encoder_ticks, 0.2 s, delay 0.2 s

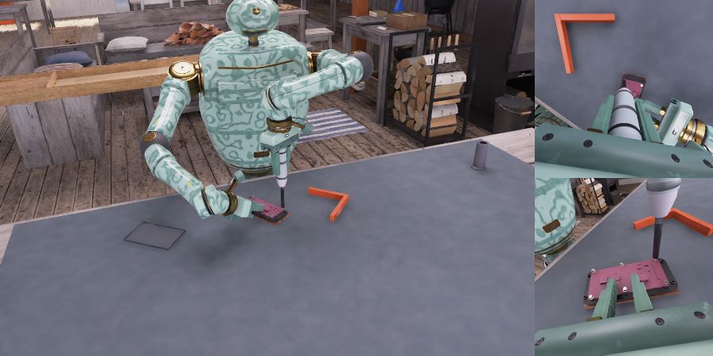R joints 79 27 -78 60 -85 109 -138, 513 -84 794, -54 69 -49, 78 62 2, 23. L joints 118 8 -101 81 -106 101 78, 530 -7 916, -1 0 -100, 62 -79 -1, 31. Torso joints 205. Base. Camera 1671 -249 1503, -87 15 -47, 20 98 -5
2942,2350,1166,2728,1084,3283,477,23,3390,2134,899,2972,842,3192,2940,31,205,0,0,2048

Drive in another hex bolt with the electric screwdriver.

2941,2346,1160,2722,1077,3280,480,23,3383,2142,899,2981,837,3181,2946,21,205,0,0,2048
